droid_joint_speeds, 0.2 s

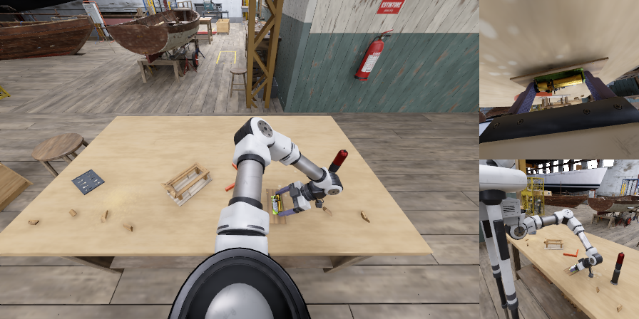R joints 2 99 125 100 83 98 -6, 603 -181 34, 5 69 -72, -100 3 -4, 91. Torso joints 648. Base. Head 0 46. Camera 251 0 680, 69 0 -72, 0 -100 0

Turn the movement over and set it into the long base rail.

[-0.10, 0.27, -0.18, 0.15, -0.18, 0.15, 0.06, 0.26, 0.000, 0.000, 0.000, 0.00, 0.00, 0.00]
